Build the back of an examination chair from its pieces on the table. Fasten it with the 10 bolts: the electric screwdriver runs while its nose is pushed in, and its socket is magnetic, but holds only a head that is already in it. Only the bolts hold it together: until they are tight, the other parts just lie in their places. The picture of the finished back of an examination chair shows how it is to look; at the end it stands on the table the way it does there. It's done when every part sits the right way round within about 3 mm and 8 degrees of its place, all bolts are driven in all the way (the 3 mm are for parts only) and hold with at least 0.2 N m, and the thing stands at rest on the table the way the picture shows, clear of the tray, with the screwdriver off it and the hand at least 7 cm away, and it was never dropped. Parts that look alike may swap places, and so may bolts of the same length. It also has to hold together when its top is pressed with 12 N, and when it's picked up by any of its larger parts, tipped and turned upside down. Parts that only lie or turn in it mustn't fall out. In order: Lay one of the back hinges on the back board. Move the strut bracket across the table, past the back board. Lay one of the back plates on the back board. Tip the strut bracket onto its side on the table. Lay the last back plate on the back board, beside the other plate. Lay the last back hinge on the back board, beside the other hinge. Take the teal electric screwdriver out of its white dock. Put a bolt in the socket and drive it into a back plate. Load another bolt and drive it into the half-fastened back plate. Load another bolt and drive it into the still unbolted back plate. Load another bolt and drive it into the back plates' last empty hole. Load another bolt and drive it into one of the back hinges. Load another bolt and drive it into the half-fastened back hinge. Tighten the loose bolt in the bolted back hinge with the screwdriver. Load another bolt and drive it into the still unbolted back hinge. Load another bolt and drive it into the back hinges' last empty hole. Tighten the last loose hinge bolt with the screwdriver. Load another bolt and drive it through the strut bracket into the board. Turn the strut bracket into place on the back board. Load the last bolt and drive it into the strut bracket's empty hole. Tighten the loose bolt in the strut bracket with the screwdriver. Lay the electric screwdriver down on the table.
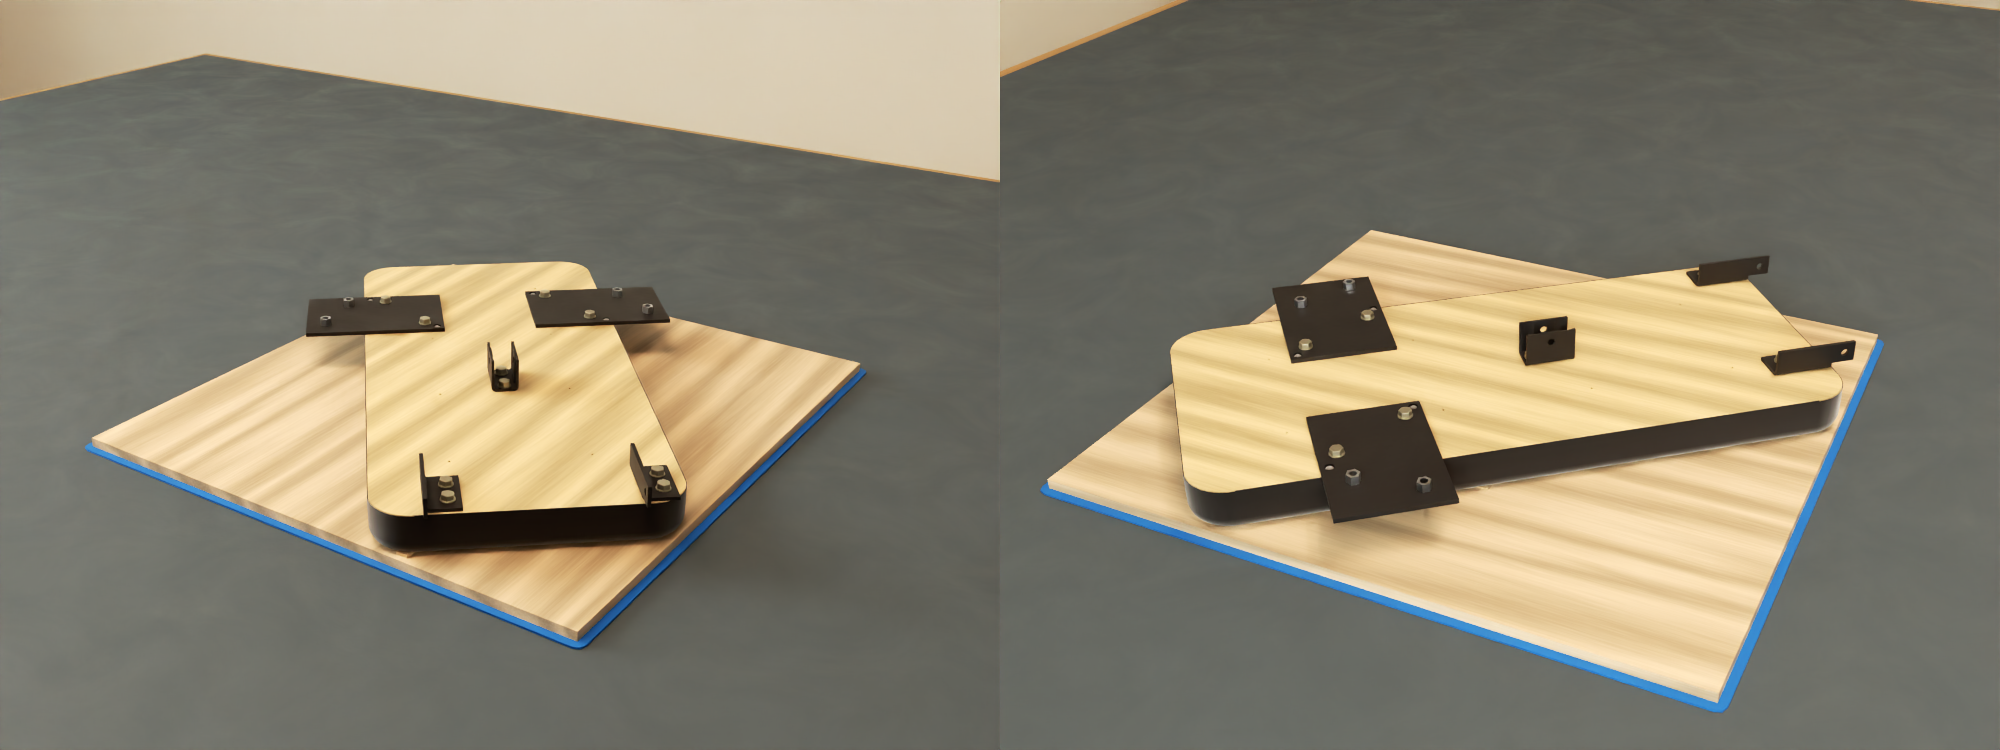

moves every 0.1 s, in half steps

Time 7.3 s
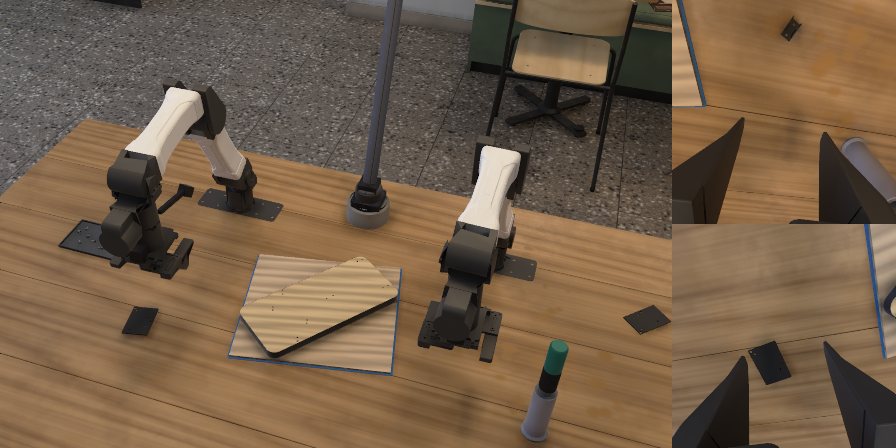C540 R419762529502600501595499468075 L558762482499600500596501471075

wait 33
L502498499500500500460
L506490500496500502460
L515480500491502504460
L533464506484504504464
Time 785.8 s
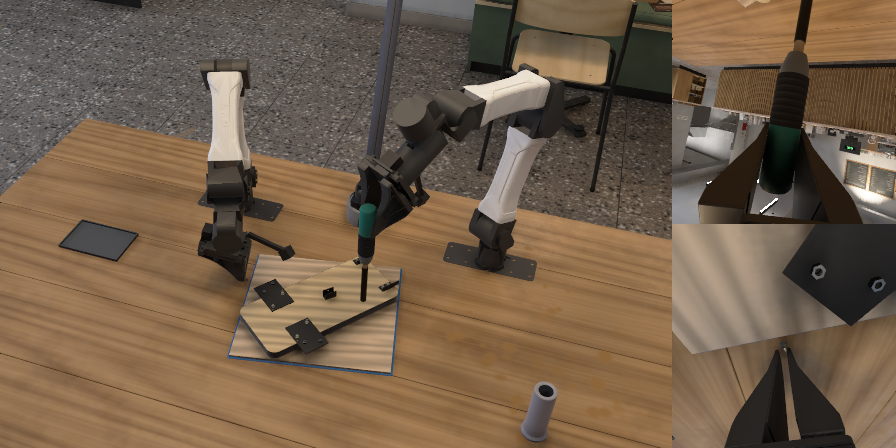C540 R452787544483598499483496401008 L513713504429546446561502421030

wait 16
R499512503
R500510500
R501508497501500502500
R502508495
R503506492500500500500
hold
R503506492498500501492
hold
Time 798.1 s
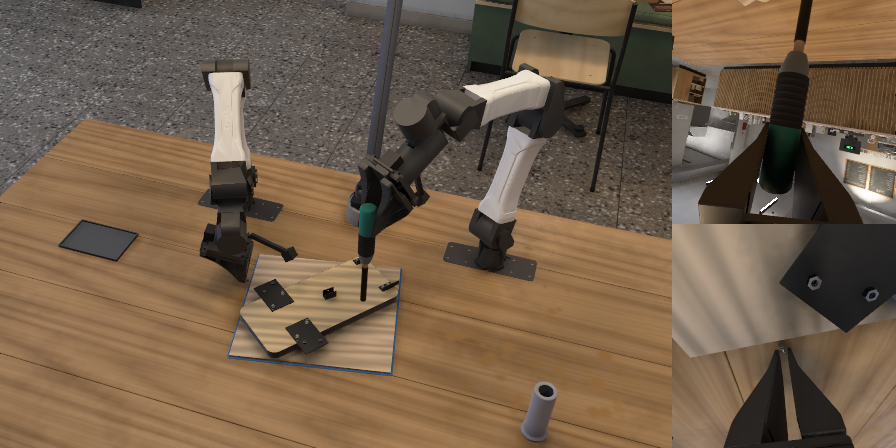C540 R453787544481598498484495401009 L513713504429546446561502421030

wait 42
R506502500
R508502499
hold
hold
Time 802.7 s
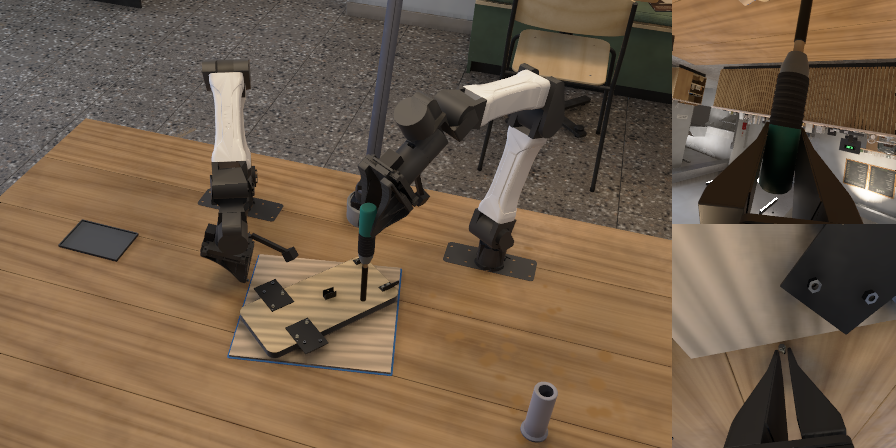C540 R454787544481598498484495401009 L513713504429546446561502421030

R506502498502500499491
hold
hold
hold
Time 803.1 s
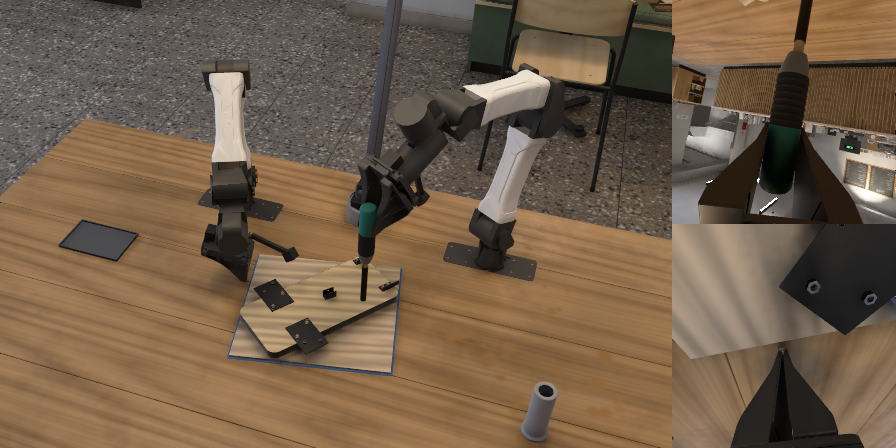C540 R454787543481598498484495401001 L513713504429546446561502421030

hold
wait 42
R504490498499500498500 L492454497
R504468498498502494500 L481456497487500516500
R507456495493504483500 L466456501486502519500
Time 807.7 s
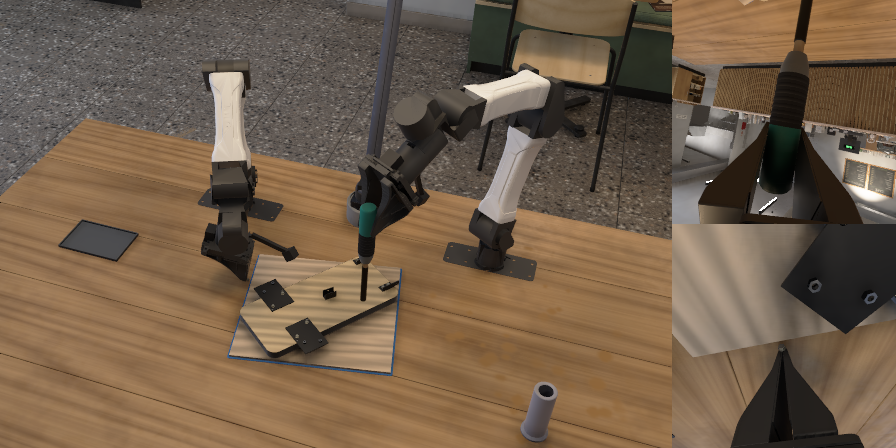C540 R454786544482598499483496401001 L513713504429546446561502421030

R516454491485508467500 L440460512485506521500
R523456486477512449500 L418464527486508525500
R530458483470514432500 L404464541488510529500
R528454480464512422500 L399460554487512531500
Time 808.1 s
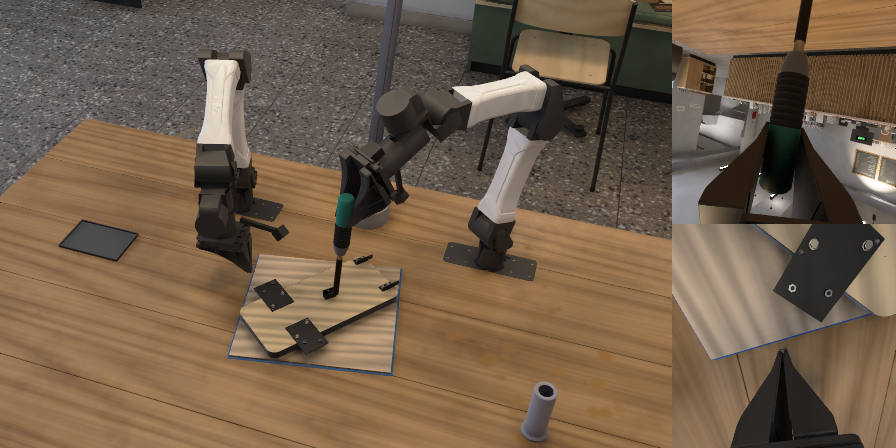C540 R458777541512598486473490404001 L500711510423537448557503418030

R521442476457510420500 L400454567488514535500
R510434477455508427500 L407450579492514538500
R500436483456506440500 L415446589494514539500
R494450491465504456500 L425444591497512540500
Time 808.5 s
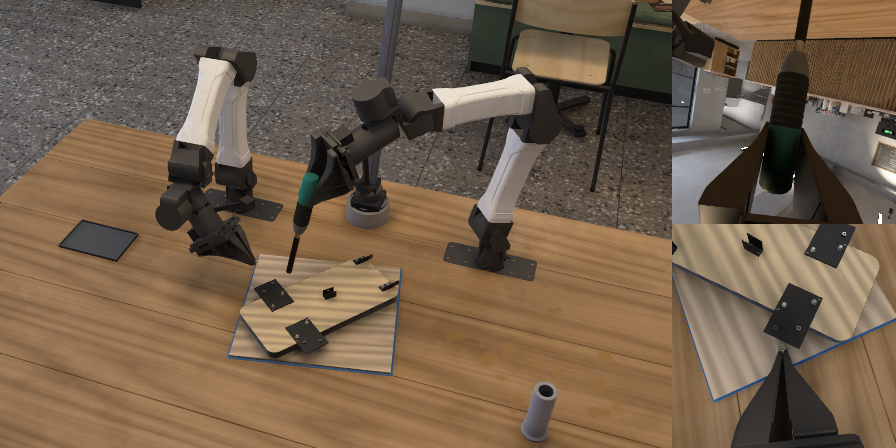C540 R460766537554574460460481410001 L484710526414525456547507412030

R495468498479502474500 L438446586499510539500
R497482499488502487500 L454450568501508534500
L468454543501506528500
L477458522
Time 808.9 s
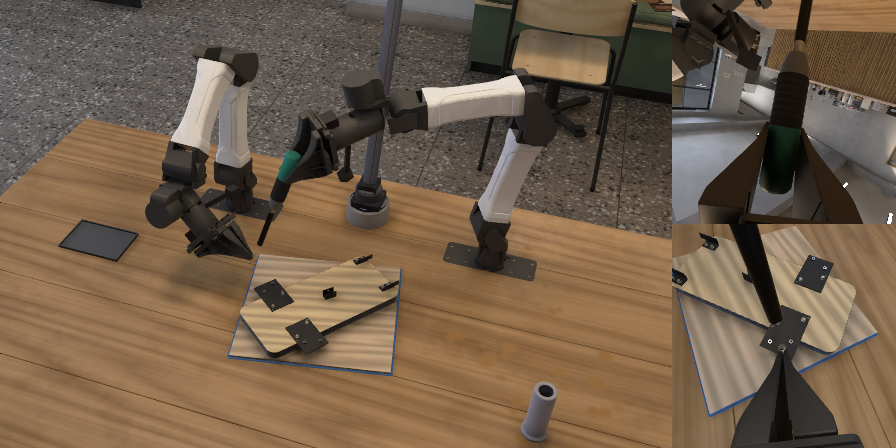C540 R459763537562563453457478413001 L476708540409516462540513409030

L483464507
L486470497
L484476498
L482478499
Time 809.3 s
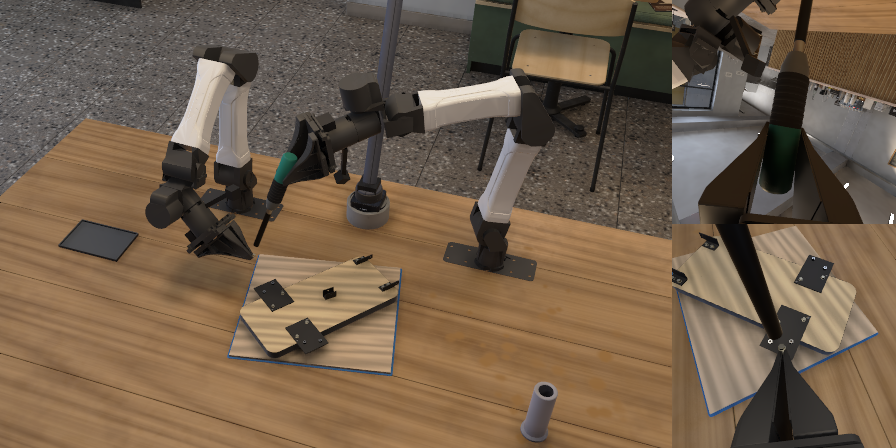C540 R459763537562563453457478413001 L474711541408515463539513409030

L483474496
L487468499
L487462499
hold
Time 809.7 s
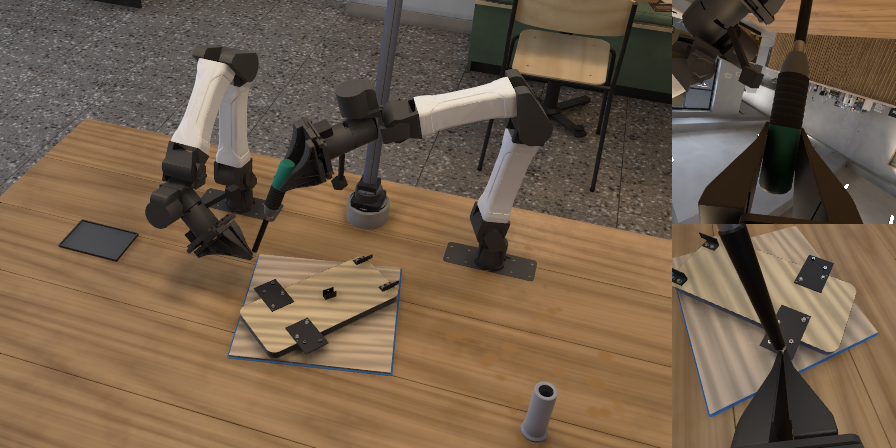C540 R459763537562563453457478413001 L473714541409516463539513409030

hold
hold
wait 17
R498498501496498500500
R498500501494496502500 L488456498499500518500
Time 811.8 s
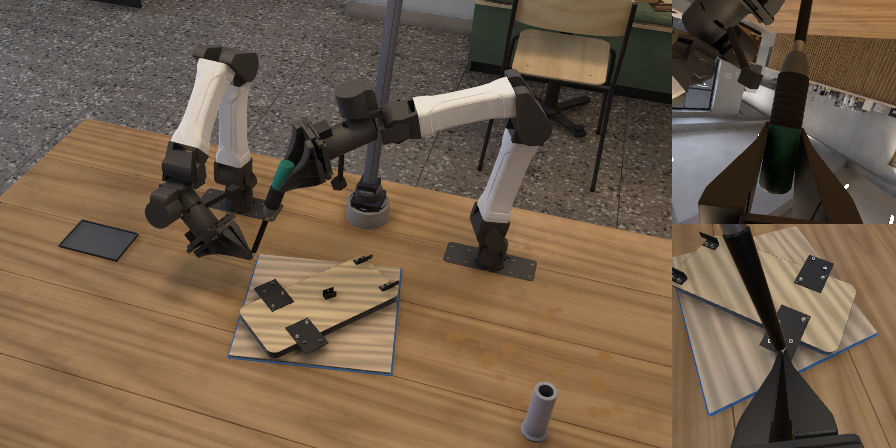C540 R459763537562563453457477413001 L473714541409516463539513409030

R498500501495496504500
L487458501499500518500
L487458499
L488458496498500516500
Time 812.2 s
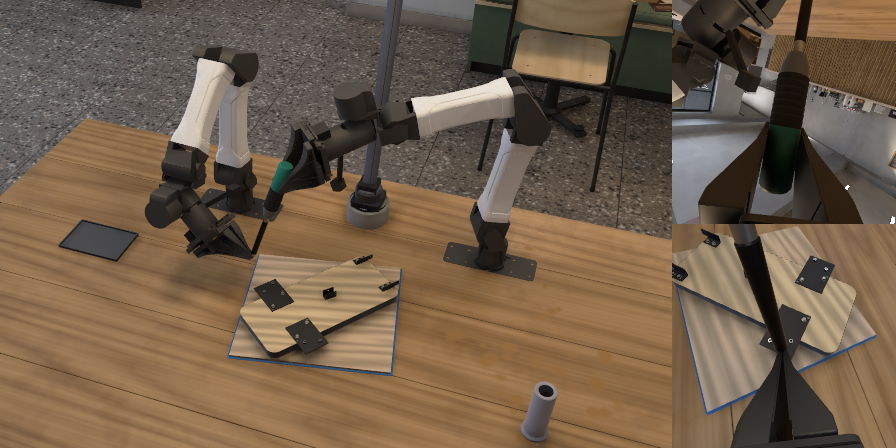C540 R459763537562563453459475412001 L472715540409516463540512409030

R499494498497500499500 L487466501499500513500
R501484497494498496500 L490488502500500504500
R504478498491496495500 L491500499500500500500
R506478498 L491500499
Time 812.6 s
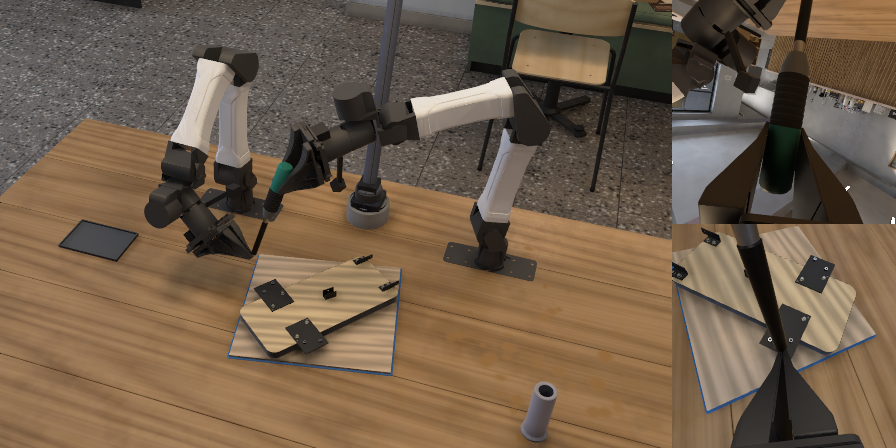C540 R459763537562563453459475412001 L472716541409517463539512409030

L491500499
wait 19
R503484497494498496500 L491488499500500504500
R502492499497498497500 L488472498500500511500
R504490498 L489476500
R506484498496498495500 L492488501500500506500
R506480498493498494500 L491500499501500502500
R507474497492496490500 L493512499501500497500
R514460497486494486500 L497546503500502485500
R522440495481490480500 L503586503502502469500
R523434493480486478500 L509594501501504465500
R520434492482482477500 L514588503498510468500
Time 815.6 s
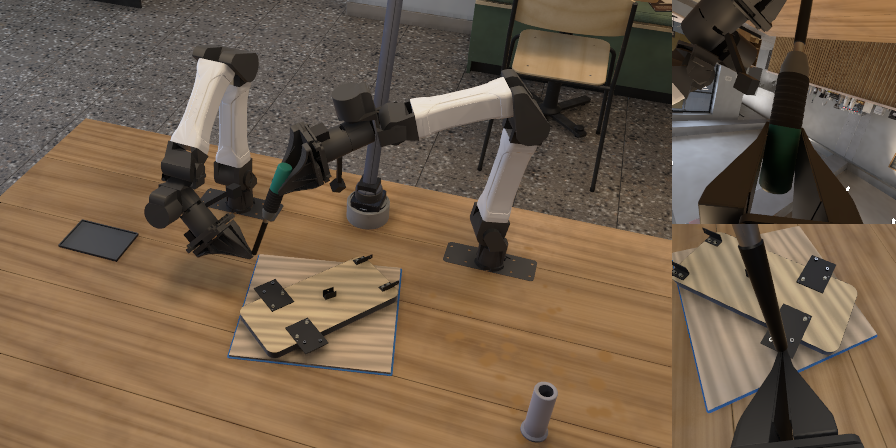C540 R460763538563563454460475412001 L472717541409518464539512409030

R520438490489476479500 L515584500494520470500
R521444489494468481500 L517586500492530469500
R522448491501462480500 L520586501491536467500
R526448496504460479500 L520586501489538468500
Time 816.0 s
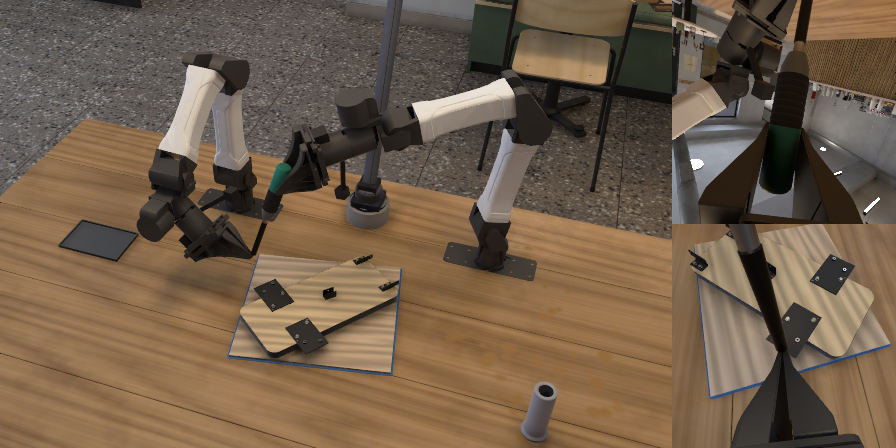C540 R459763537568567470476482405001 L472716541404516478523505403030

R526448496506462478500 L517590500491538467500
R526450496509464479500 L516594498493538466500
R527450498508472477500 L514594497496530465500
R527450498506482478500 L512592497499518466500
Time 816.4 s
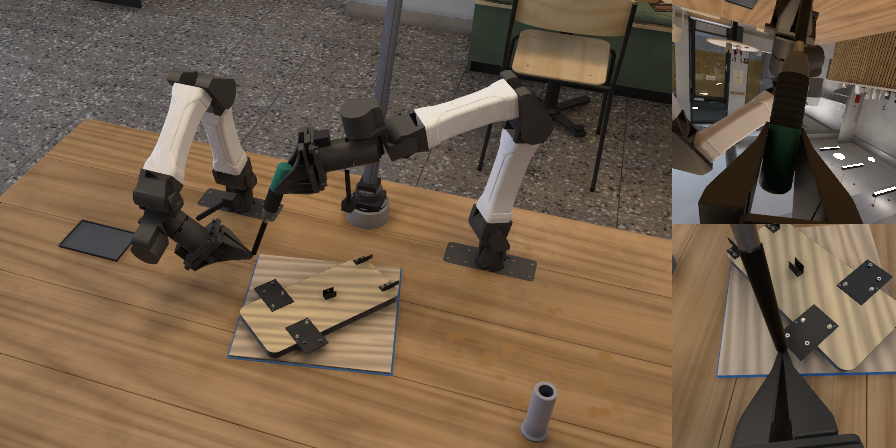C540 R460763537572569493501490401001 L472716541401516501498494400030

R519464499504492483500 L506556498500508478500
R508482499501496493500 L499504498497504497500
R507488501502498495500 L496490500497502503500
R507488501 L495490498
L497490497
L496488500
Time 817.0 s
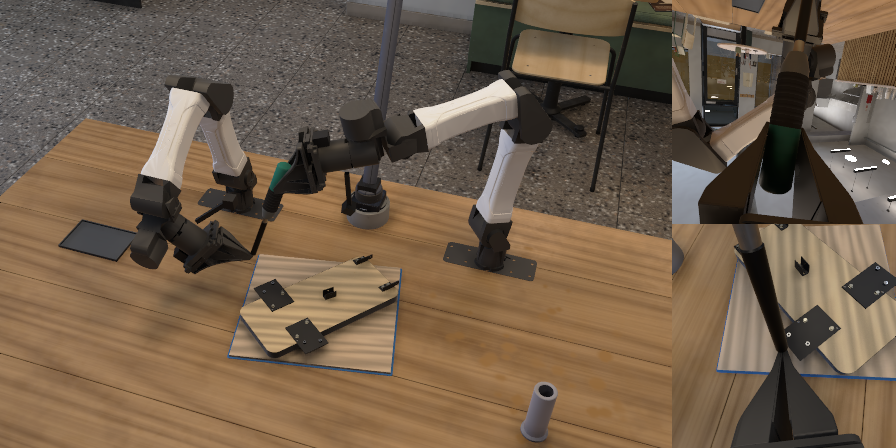C540 R459764537571570497505490401001 L472715541401516504495491401030

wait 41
R507488501502500495514 L496486500498502505500
R503494501501498497509 L496470500496502510500
R498502501503498501500 L496452500493502516500
R494506500 L500434500493502520500
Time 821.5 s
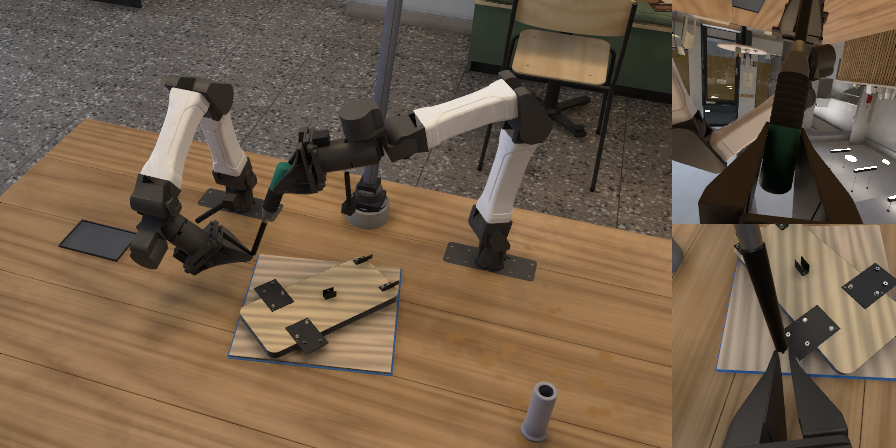C540 R459764537571571496505489401010 L472715541401515504495491401030

R487510501503500501500 L506416504492502523500
R485512500 L510408504
R483512500 L512400504
R487510499 L509400505
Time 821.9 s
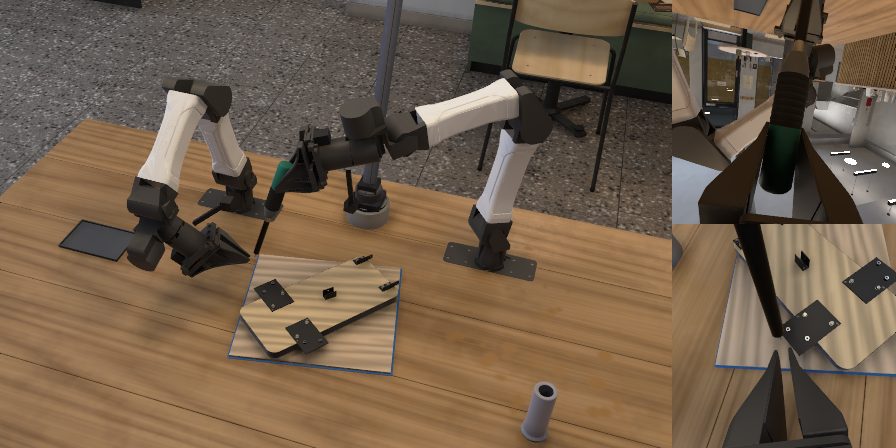C540 R457766537571571496505490401010 L473714541402517504494491401030

R491506499
hold
L505418502
hold
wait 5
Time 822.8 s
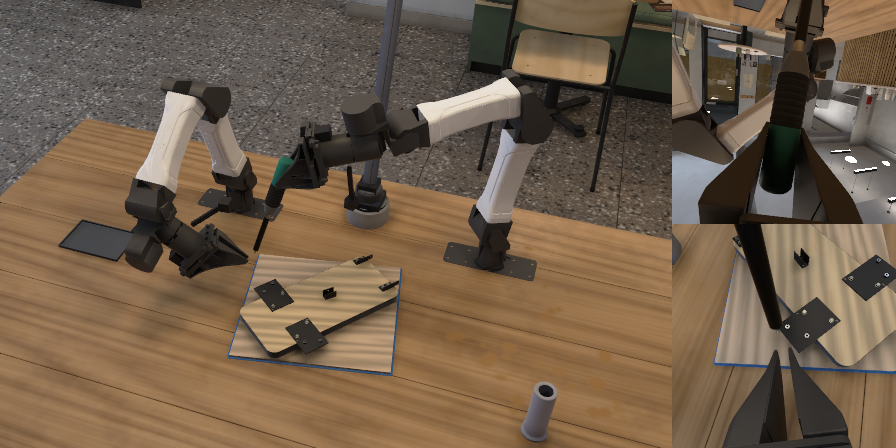C540 R456766537571571496505490401010 L473712541401516504494491401030

hold
hold
hold
hold
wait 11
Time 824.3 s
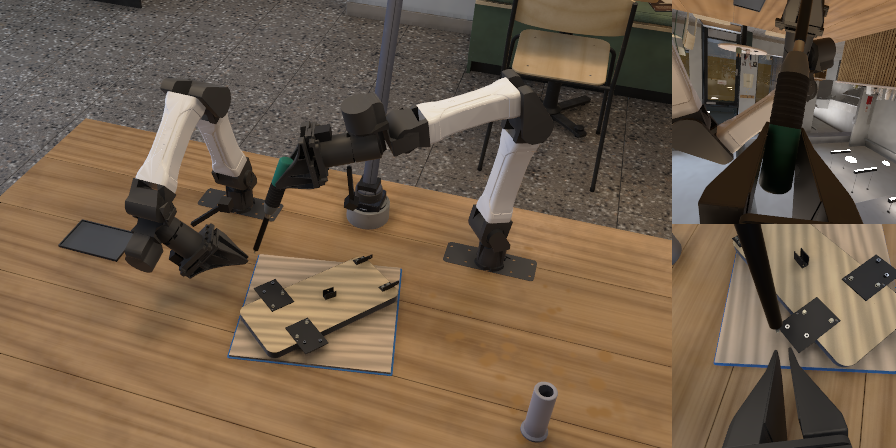C540 R456766537571571496505490401010 L473712541401516504494491401030

hold
hold
hold
hold
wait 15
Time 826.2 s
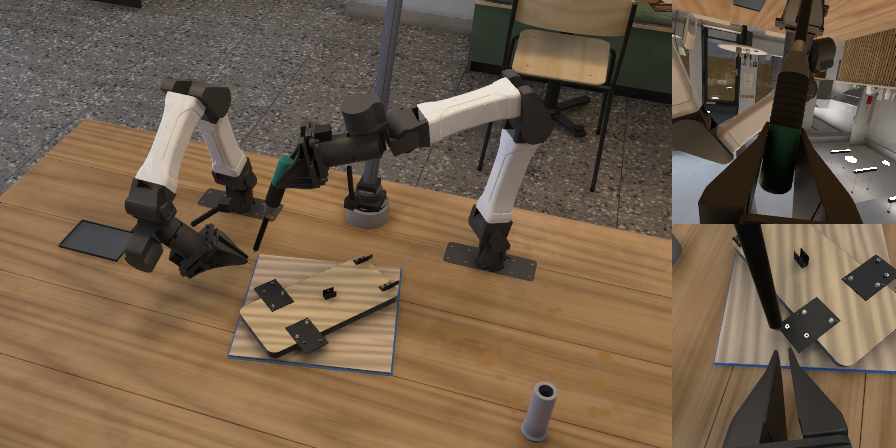C540 R456766537571571496505490401010 L473712541401516504494491401030

hold
L505422502493500525500
L506426500496496521500
L510436492500488517500
L516448485506478510500
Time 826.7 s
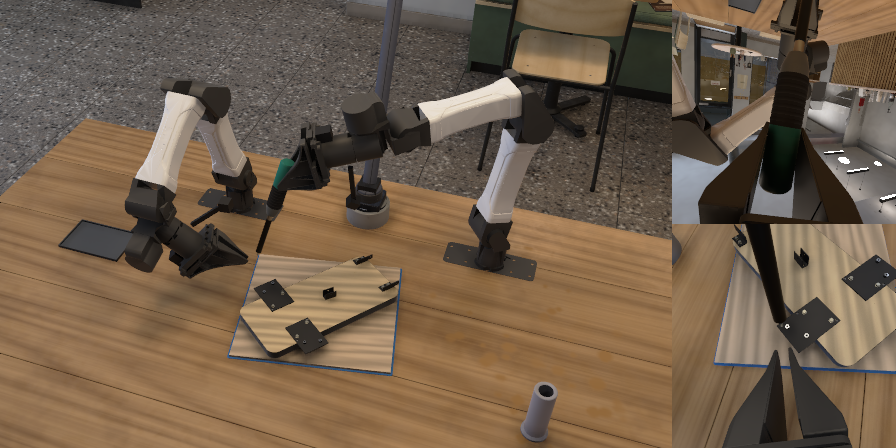C540 R456766537571571496505490401010 L474713540402518499500494400030

R498504501501498502490 L523458478510468504500
R503502503496496506500 L533470469514456498500
R512506504484494515500 L545474462516446496500
R528510504467488526500 L555474460513440495500
